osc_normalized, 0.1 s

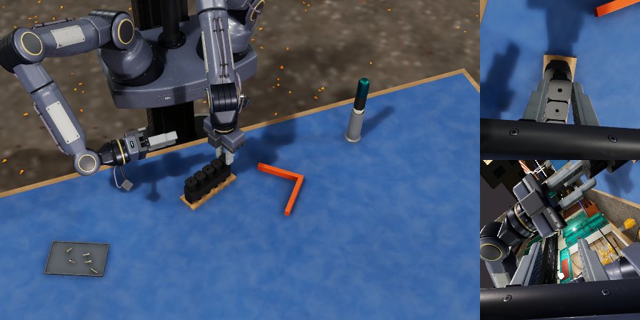R 450 -141 171, -1 100 0, -50 0 -87, 42. L 491 -8 91, 0 1 -100, 91 41 0, 27. Base. Camera 1579 -388 1469, -59 23 -77, 35 94 1

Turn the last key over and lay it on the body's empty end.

[0.000, 0.000, 0.000, 0.000, 0.000, 0.000, 0.23, -0.005, 0.003, 0.000, 0.008, 0.006, -0.001, 0.99, 0.000, 0.000, 0.000]
